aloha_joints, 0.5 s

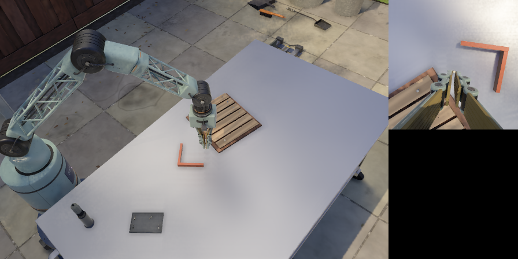R joints 15 46 86 -3 49 102, 868 -241 74, -3 -4 -100, -91 42 1, 6. Torso joints 10. Base. Camera 623 -1182 1404, 13 61 -78, 94 -33 -10
[0.264, 0.807, 1.503, -0.052, 0.852, 1.781, 0.03, 0.010, 0.000, 0.000, 0.000]

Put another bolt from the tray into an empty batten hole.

[0.102, 0.941, 1.232, -0.285, 1.079, 2.056, 0.00, 0.010, 0.000, 0.000, 0.000]
